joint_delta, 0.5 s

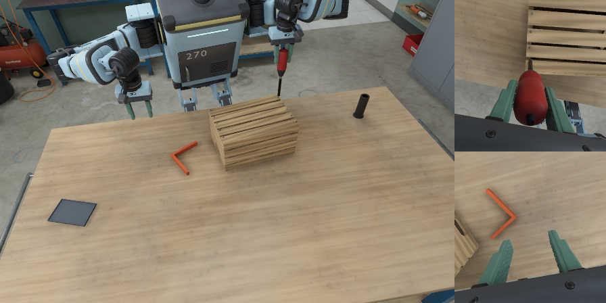R joints 114 66 -74 117 96 -104 60, 429 -329 269, 0 0 -100, -15 -99 0, 52. L joints 130 52 -77 120 111 -106 63, 391 228 350, 0 0 -100, -16 -99 0, 37. Torso joints 423. Base. Camera 1310 -250 931, -66 17 -73, 30 95 -4

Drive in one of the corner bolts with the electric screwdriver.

R501501495501500501500500 L508500489500504504499490 B500500500
